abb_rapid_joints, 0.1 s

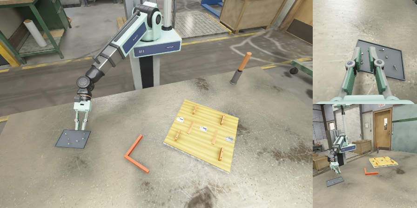R joints 51 72 53 53 72 -34 80, 586 -474 61, 87 -23 -43, -15 -96 23, 15. Torso joints 605. Base. Camera 1029 -201 670, -61 16 -77, 26 96 -1
MoveAbsJ [51.2,71.9,52.8,52.6,71.7,-33.9,80.3], vmax, fine, tool0;
g_MoveTo 15.2;
Set_torso [605.0];
Set_base [0.0,0.0,0.0];

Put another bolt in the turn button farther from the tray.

MoveAbsJ [51.9,68.5,56.3,56.2,84.8,-35.0,79.8], vmax, fine, tool0;
Set_base [0.0,-0.1,0.0];
